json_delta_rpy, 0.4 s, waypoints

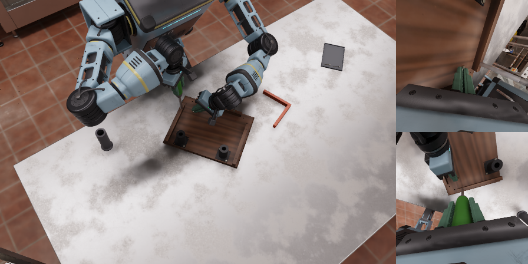R 344 -138 946, 4 10 -99, 49 -87 -6, 33. L 377 -83 792, -55 -34 -77, -66 -39 64, 2. Base. Camera 986 -524 1961, -39 29 -88, 59 81 1

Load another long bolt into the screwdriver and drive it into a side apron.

{"right": {"position": {"x": 1.2, "y": -1.4, "z": -5.3}, "rotation": {"roll": 3.0, "pitch": 1.5, "yaw": 0.1}, "grip": 0.00}, "left": {"position": {"x": 0.3, "y": 1.1, "z": -4.6}, "rotation": {"roll": 0.7, "pitch": 0.0, "yaw": 0.1}, "grip": 0.00}, "base": {"forward": 0.1, "left": -0.1, "turn_left": 0.0}}
